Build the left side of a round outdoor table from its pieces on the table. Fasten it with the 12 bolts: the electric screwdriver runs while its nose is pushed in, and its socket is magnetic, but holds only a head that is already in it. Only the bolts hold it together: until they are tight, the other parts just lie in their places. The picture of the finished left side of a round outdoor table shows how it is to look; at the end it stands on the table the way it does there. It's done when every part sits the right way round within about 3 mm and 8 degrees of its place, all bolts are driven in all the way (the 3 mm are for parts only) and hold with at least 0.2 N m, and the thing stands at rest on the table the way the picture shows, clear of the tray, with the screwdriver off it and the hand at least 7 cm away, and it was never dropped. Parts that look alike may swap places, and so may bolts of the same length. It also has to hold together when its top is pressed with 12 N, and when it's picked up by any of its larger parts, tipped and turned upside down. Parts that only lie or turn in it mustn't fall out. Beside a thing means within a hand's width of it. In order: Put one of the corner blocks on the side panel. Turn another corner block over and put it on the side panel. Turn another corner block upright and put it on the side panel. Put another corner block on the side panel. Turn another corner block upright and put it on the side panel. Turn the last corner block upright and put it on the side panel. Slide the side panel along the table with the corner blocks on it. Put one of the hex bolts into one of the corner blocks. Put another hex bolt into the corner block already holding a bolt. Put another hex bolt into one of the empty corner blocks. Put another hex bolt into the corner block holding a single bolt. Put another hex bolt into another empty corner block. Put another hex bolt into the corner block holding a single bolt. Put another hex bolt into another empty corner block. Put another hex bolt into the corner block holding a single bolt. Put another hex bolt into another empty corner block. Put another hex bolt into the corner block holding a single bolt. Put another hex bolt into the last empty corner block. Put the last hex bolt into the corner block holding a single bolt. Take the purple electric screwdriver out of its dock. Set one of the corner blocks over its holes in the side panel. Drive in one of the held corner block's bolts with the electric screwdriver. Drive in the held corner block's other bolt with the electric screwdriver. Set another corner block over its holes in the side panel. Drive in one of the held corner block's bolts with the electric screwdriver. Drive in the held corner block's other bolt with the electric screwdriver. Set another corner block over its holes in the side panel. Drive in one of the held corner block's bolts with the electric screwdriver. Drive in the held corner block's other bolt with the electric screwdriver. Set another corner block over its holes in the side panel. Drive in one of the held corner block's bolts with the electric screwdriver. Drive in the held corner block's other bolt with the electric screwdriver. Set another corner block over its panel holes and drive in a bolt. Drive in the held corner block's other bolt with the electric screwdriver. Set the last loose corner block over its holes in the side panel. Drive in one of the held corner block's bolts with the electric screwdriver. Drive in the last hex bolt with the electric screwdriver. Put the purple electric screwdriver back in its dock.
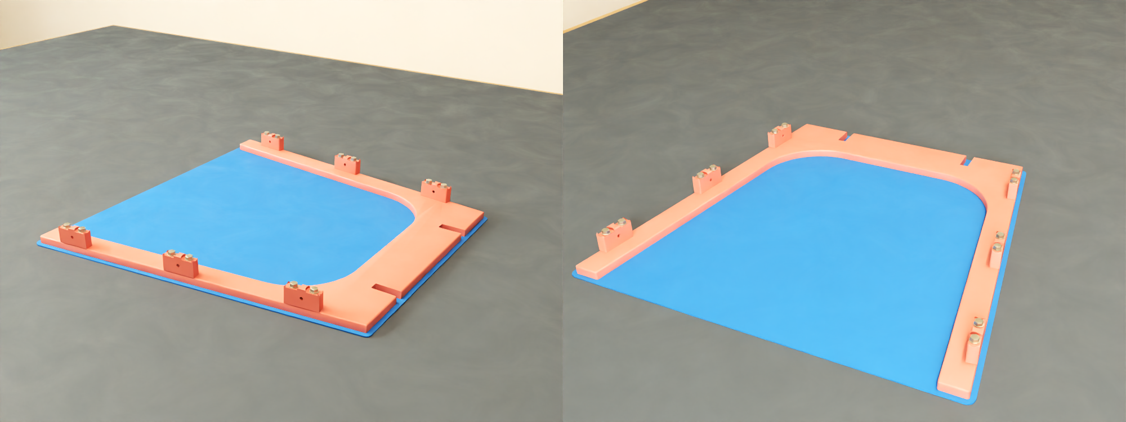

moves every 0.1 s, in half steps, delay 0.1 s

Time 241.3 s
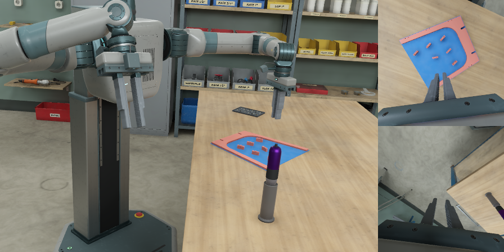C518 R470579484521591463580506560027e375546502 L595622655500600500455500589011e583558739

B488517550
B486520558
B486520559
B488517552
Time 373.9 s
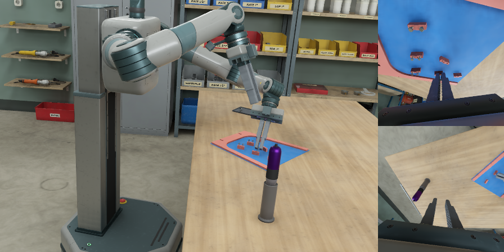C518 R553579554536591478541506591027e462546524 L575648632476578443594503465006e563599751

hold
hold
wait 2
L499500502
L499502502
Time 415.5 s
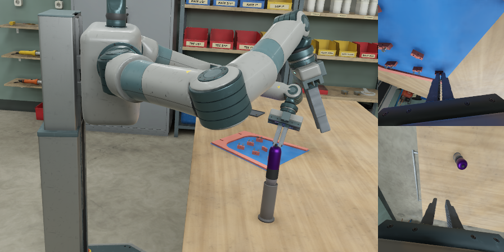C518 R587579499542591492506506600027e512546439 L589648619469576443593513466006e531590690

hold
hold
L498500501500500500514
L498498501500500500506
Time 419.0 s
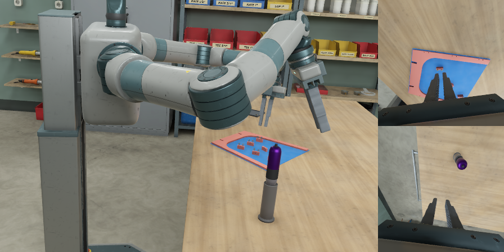C518 R587579499542591492506506600027e512546439 L585636671490598482593503464012e515572720

L489500650536506483500
L489500650536506483500
L487498648536506481500
L487496648536506481500
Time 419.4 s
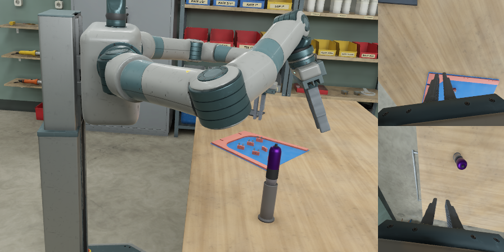C518 R587579499542591492506506600027e512546439 L583637696500600502592500462012e506569729

L487496648536504481500e443482543
L487496648536504483500
L487494648536504483500
L487492648536506483500
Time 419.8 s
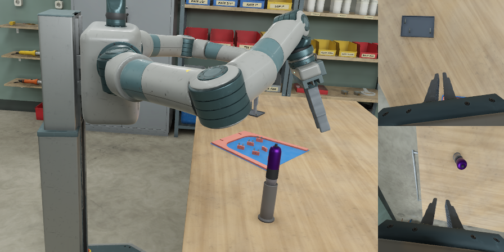C518 R587579499542590492506506600027e512545439 L581637721511597522591499459012e495566737

L487492648536506483500
L487492648538506483500
L487492648538504483500
L488492646538504483500
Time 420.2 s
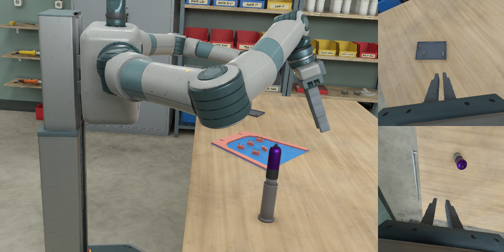C518 R587579499542590492506506600027e512545439 L580636746521589540590499456012e485565743

L487494641536504483500
L488500631533504484500
L490516609528504487500
L490532582522502489500
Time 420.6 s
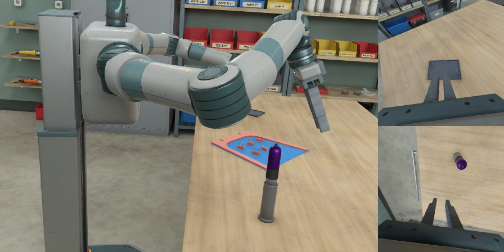C518 R587579499542590492506506600027e512545439 L578636769530577556589500454012e476566747

L495546550514502493500
L495552526
L497546510
L498534501501500498500
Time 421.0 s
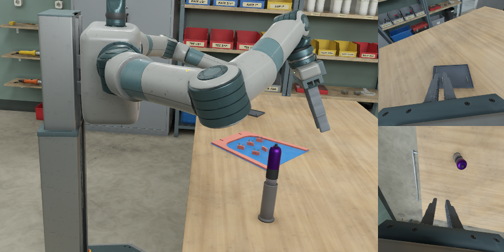C518 R587579499542590492506506600027e513545439 L577643778533572562588500453012e473569747

L498518499501500498500
hold
hold
hold
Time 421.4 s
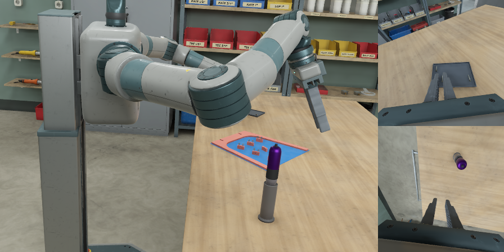C518 R587579499542590492506506600027e513545439 L577647778533571562588500453012e474571747

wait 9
L500502500
L500508500
L500516500502502501500
L498518499
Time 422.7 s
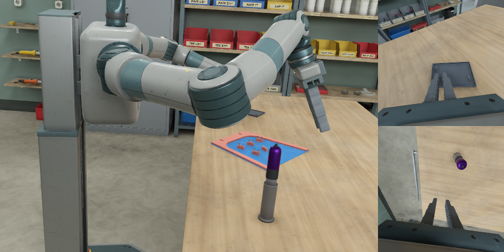C518 R587579499542590492506506600027e513545439 L577648778533571562588500453012e474572747

L498518499
L498514499501502498500
L499510498
L499506498
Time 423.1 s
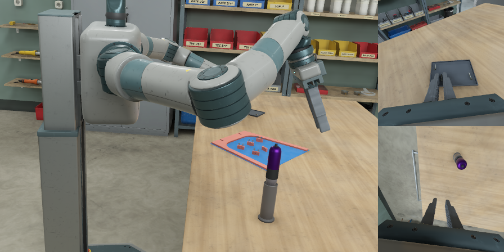C518 R587579499542590492506506600027e513545439 L577651778534571562588500452012e474573746

hold
L498500499
L498500499500500500488
hold
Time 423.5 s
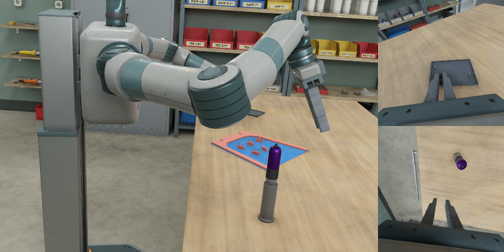C518 R587579499542590492506506600027e513545439 L577652778535570562587500451010e474573746

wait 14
L498494499
L498484499
L499464498e501480504
L498442493498500499500
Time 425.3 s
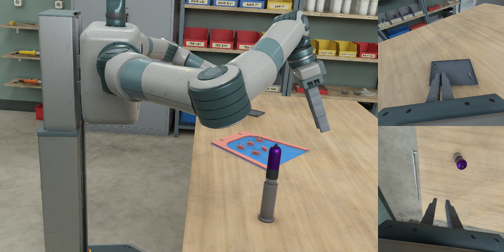C518 R587579499542591492506506600027e513545439 L577651778535571562587500451006e474573746

L498430475492498500500
L500430452485496502500
L502446422475496502500
L506466394467494501500
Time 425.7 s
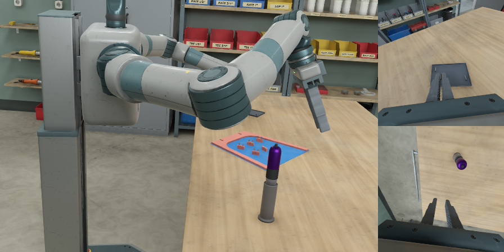C518 R587579499542590492507506600027e513546439 L577641775534573559588498452006e473568748

L506482369460494502500
L505492356458492503500
L505496348455490505500
L506498346455490507500
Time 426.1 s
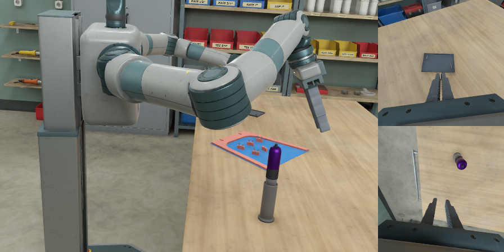C518 R587579499542590492506506600027e513546439 L578637755532584545589489457006e475566747

L508498347455490507500
L508498347454490509500e547500477
L508496347454490509500
L506496346454488509500
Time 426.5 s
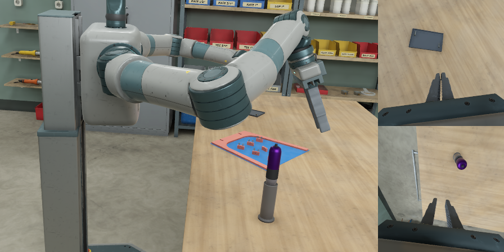C518 R587579499542591492506506600027e513546439 L580637730527593524592482466006e482567744

L503496348456488511500
L503496348456488511500
L505494348455490513500
L505492348457488513500
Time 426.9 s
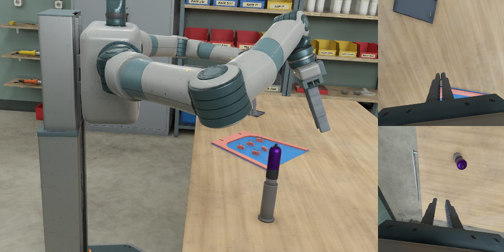C518 R587579499542590492506506600027e512545439 L581636705520598501595480477006e490568740

L505490350457488515500e553516464
L503490350459488516500
L502490352458490518500
L502490352458490518500
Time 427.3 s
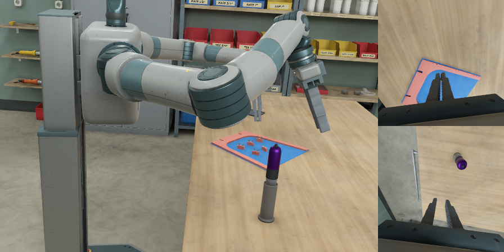C518 R587579499542591492506506600027e513546439 L582635680513597478598484488006e498571735

L502490352458490518500
L504488352459488520500
L503488356461490521500
L502492360461490521500
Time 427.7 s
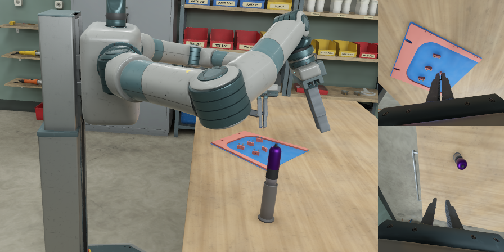C518 R587579499542591492506506600027e513546439 L583634655504590457600493497006e506576727

L501506378467492516500
L502522399474494514500
L502538430483496510500
L500548454490498506500e514534471
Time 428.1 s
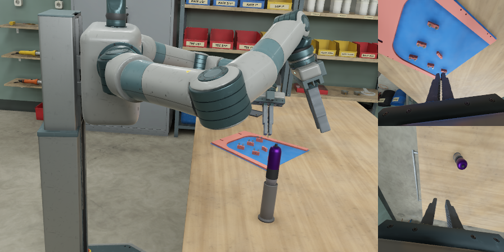C518 R587579499542591492506506600027e513546439 L584634633498580440600504502006e513583719

L500546475
L497538487
L499522496
hold
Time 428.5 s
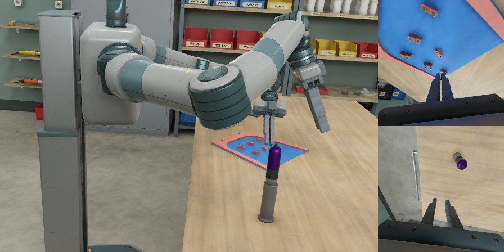C518 R587579499542591492506506600027e513546439 L584642627496577437600507502006e514588715

hold
L498500501
hold
hold
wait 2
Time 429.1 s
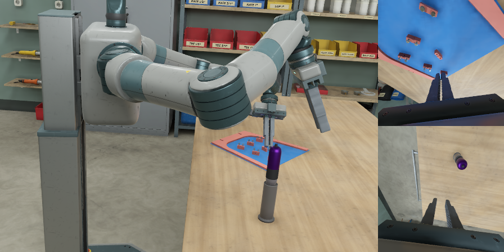C518 R587579499542591492506506600027e512546439 L584644627496578437600507502006e514589715

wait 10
L498498499
L498498491
L498500483499500502500
L500500475
L501500473499500504500
L500502477
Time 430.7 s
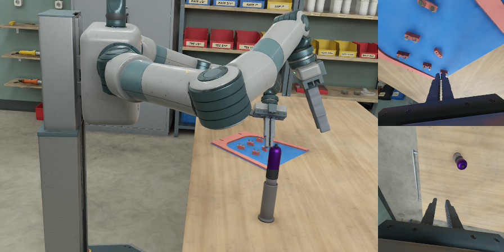C518 R587579499542591492506506600027e513546439 L584644625496577437600508502006e515589714

L498504485
L498508493
L497512495
L497514497
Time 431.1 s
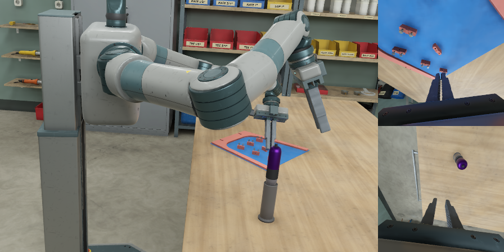C518 R587579499542591492506506600027e513546439 L585645622495577437600509502006e517590712

L499514496
L499512498
L499508498
hold
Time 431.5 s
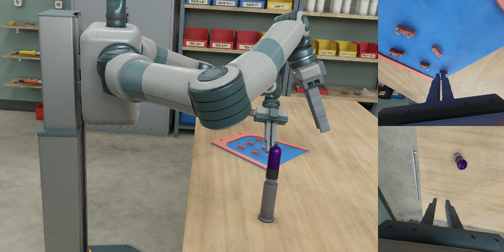C518 R587579499542591492506506600027e513546439 L585647621495577437600509502006e517591711

L498502499
hold
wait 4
L498500501
L498502501
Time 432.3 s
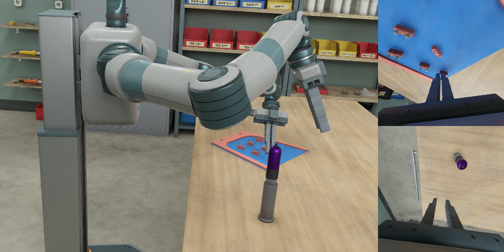C518 R587579499542591492506506600027e513546439 L585648621495577437600509502006e517592711

hold
L499502502
hold
L498500499500500500515
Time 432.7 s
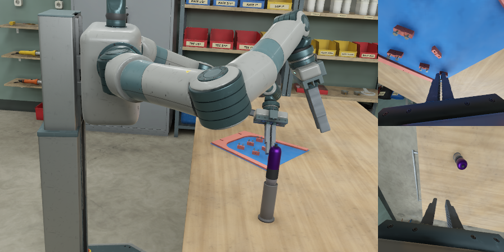C518 R587579499542591492506506600027e513546439 L585649621495577437600509502006e517592710

L498500499500500500506
hold
hold
hold
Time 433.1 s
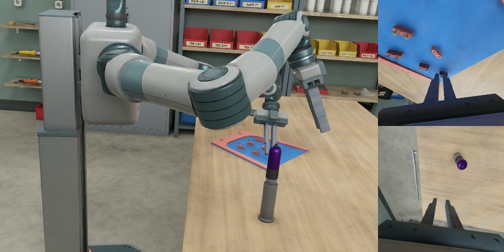C518 R587579499542591492506506600027e513546439 L585649621494577437600509502012e517592710

hold
hold
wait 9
L498494501
L498488501
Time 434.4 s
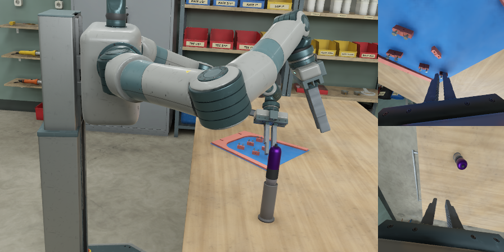C518 R587579499542591492506506600027e513546439 L585649621494577437600509502012e517592710

L497474503
L499454504501500498500
L498440514503500497500
L500432531508502494500
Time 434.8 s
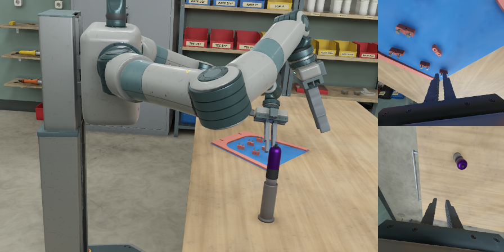C518 R587579499542591492506506600027e513546439 L585646621495577437600509502012e517590711

L502440561515502490500
L507456591523504485500
L509474614530506481500
L510490633534508480500
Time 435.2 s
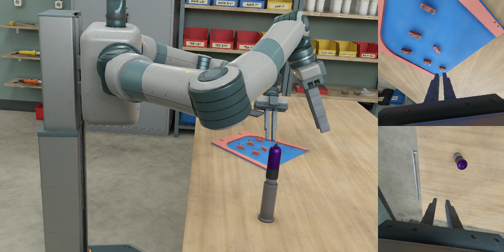C518 R587579499542591492506506600027e513546439 L585636629498582443600503502012e516583716

L512496642537508479500e469454546
L511502646539508477500
L510500648539508477500
L510502648541508480500
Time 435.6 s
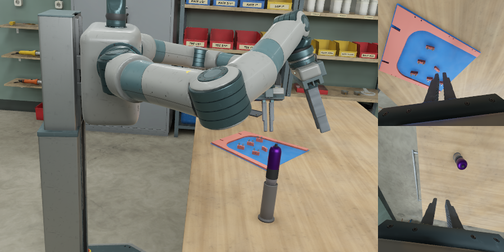C518 R587579499542591492506506600027e513546439 L587635652507591460600491497012e510575724

L510500648541508480500
L512500648542510482500
L510498648542510482500
L510498648543510485500
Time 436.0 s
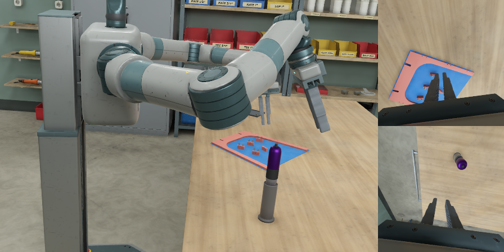C518 R587579499542590492506506600027e513546439 L590636676517597481597481489012e503571731

L510496648543508485500
L510496648543508485500e469480523
L510498650543508485500
L510496650543508487500
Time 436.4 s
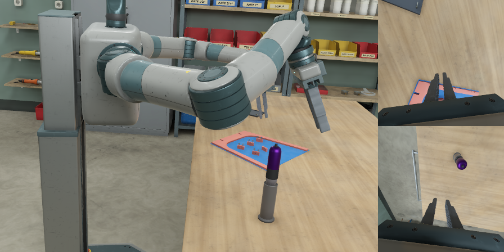C518 R587579499542591492506506600027e513546439 L592636701525597504595476478012e498568735

L510496650544508489500
L510494648546508490500
L512494648546508490500
L510494648546508491500
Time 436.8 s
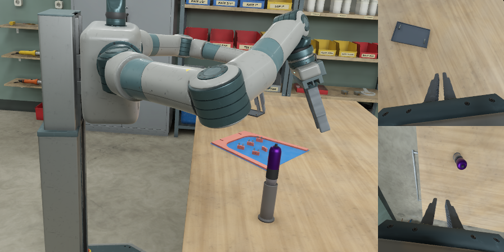C518 R587579499542590492506506600027e512545439 L594636726532591526592477467012e492566739

L508494647546506491500
L506496640543506493500
L504506623539504494500
L502520600532504496500
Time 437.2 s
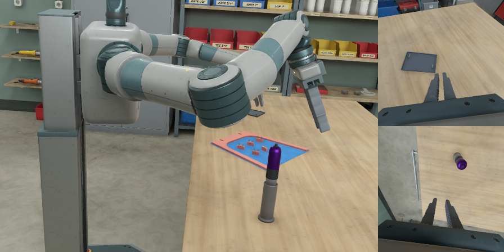C518 R587579499542590492506506600027e512545439 L595635750538580546589482458012e488566741

L502534571524502496500
L501546542515502498500
L499548520
L498542508
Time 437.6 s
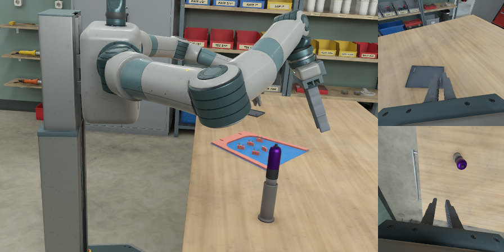C518 R587579499542590492506506600027e512545439 L596640764540572557588487455012e488570741

L498530501
L498516499
hold
hold
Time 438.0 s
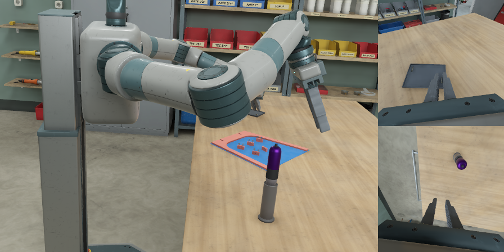C518 R587579499542590492506506600027e512545439 L596646765540571558588488454012e488572740

hold
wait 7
L498498499
L499502498e509498498
L499508498
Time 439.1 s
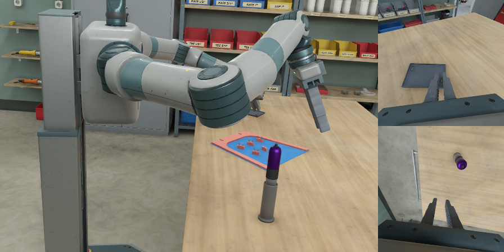C518 R587579499542590492506506600027e512545439 L596647765540571558588488454012e488573740

L499514498502500499500
L498516499
L496518499
L496514499500502500500
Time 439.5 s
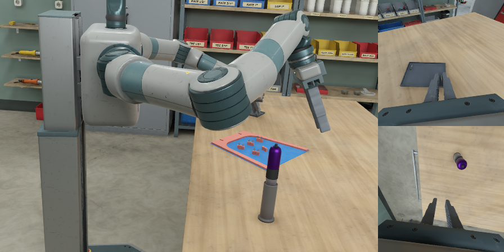C518 R587579499542591492507506600027e513546439 L596649765541570559588488454012e489573740

L499510498
L498506499
hold
hold
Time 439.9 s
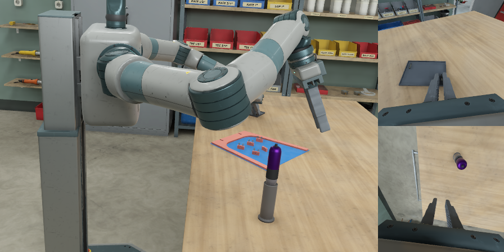C518 R587579499542590492506506600027e513546439 L596651765541570558588488453012e489574740

L498498499500500500488
hold
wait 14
L498494499
L498488499
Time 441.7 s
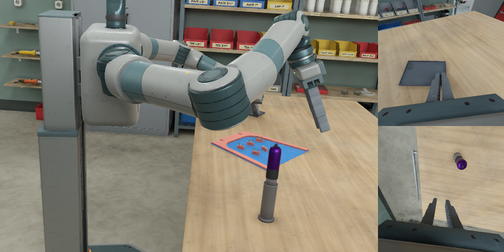C518 R587579499542590492506506600027e513546439 L596651765541570558587488453006e489574740

L499470498
L497450495498500499500
L495436480492498500500
L491430463483496502500
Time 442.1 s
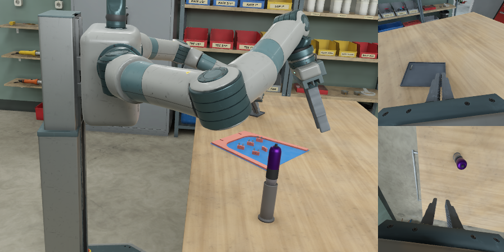C518 R587579499542591492506506600027e513546439 L596648765541570558587488453006e488573740

L491442431470496502500
L489460402460494504500
L485478376451492506500
L484490359444490508500
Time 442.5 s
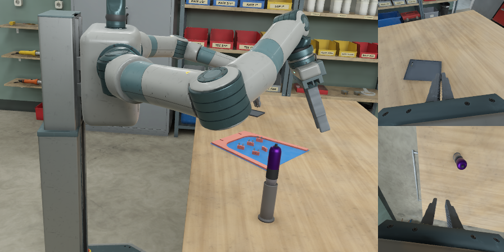C518 R587579499542590492506506600027e513546439 L595638755539578549589482457006e487568742

L484494351440490509500
L482496348439488511500
L481496346439488513500e526498486
L481494346440488515500
